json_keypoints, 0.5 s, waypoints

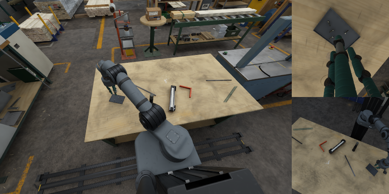R 613 352 123, -1 0 -100, -88 47 1, 34. Base. Camera 10 158 866, 55 -10 -83, -18 -98 0
{"arm": {"points": [613.7, 352.1, 243.4, 636.9, 339.5, 123.2, 588.9, 365.2, 123.6]}, "base": [0.0, 0.0, 0.000]}

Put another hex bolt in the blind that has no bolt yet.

{"arm": {"points": [613.4, 351.0, 243.8, 636.6, 338.6, 123.5, 588.6, 364.3, 124.0]}, "base": [0.0, 27.2, 0.000]}
